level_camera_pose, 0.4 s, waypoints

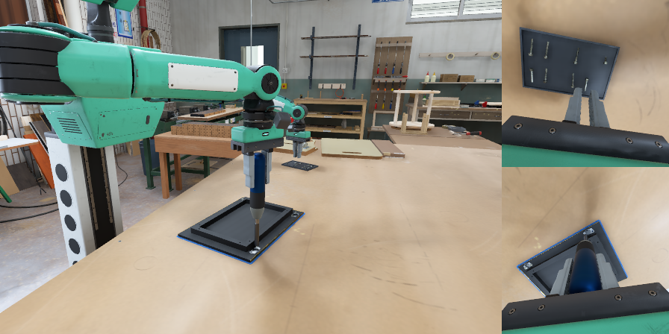R 16 212 633, 0 100 0, -78 0 -63, 34. L 228 347 1424, 0 100 0, -74 0 67, 12. Base. Camera 391, 0 28 96, 100 0 0
R504553408500600500422500437034 L557587606500600500426500567012 B500500500

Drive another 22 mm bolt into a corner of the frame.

R504553408500600500422500437000 L557588606500600500425500567012
